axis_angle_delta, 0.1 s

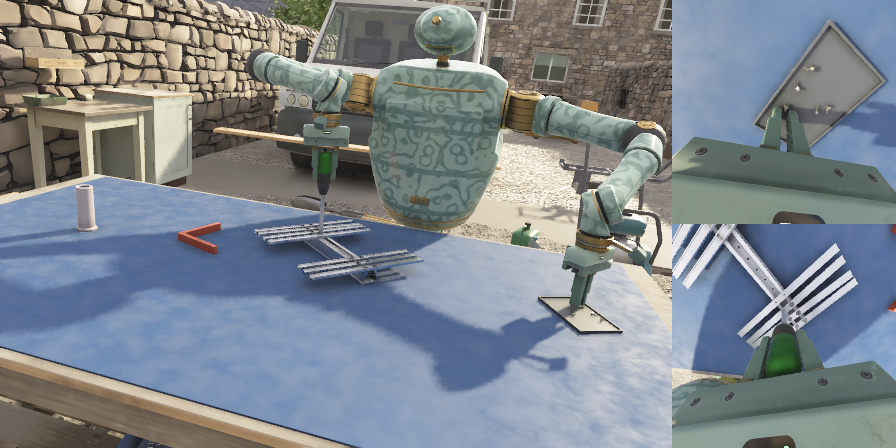R 441 -204 187, 3 4 -100, 41 -91 -3, 34. L 491 423 19, 0 0 -100, 81 -58 0, 9. Base. Camera 1591 231 457, -90 -31 -31, -35 93 9

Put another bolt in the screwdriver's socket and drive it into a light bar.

right position: 0.1 0.1 0.0; rotation: -0.69 0.72 -0.04 0.2; gripper: 2.4
left position: 0.0 0.0 -0.3; rotation: -0.27 -0.75 -0.61 0.1; gripper: 1.0
base: 0.0 0.0 0.0
